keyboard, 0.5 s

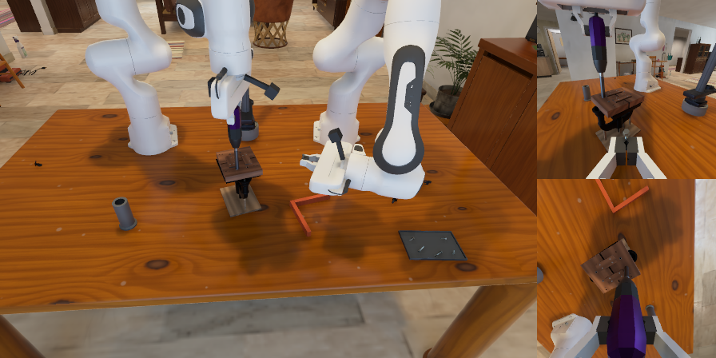R -79 356 687, 0 100 -1, -19 -1 -98, 32. L 106 489 685, -94 0 35, 35 0 94, 2. Camera 669, 1 63 78, 100 -1 0

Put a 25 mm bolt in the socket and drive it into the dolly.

R> f1 w1 x9 L> x2
